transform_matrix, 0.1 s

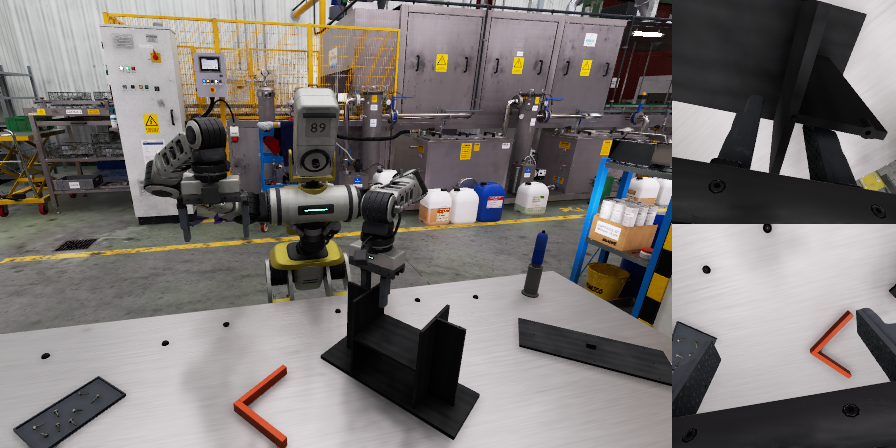R 445 -274 291, 0 0 -100, 0 100 0, 110. L 557 52 157, 0 1 -100, -80 -60 0, 34. Base. Camera 1197 -186 570, -92 21 -34, 22 97 1
right matrix: -1.000 0.003 0.002 0.445 0.003 1.000 0.001 -0.274 -0.002 0.001 -1.000 0.291; gripper: 0.110
left matrix: 0.600 -0.800 -0.004 0.557 -0.800 -0.600 0.009 0.052 -0.009 -0.002 -1.000 0.157; gripper: 0.034
base: 0.000 0.000 0.000

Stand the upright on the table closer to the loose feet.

right matrix: -1.000 0.003 0.003 0.444 0.003 1.000 0.001 -0.274 -0.003 0.001 -1.000 0.291
left matrix: 0.600 -0.800 -0.004 0.557 -0.800 -0.600 0.007 0.052 -0.008 -0.001 -1.000 0.151
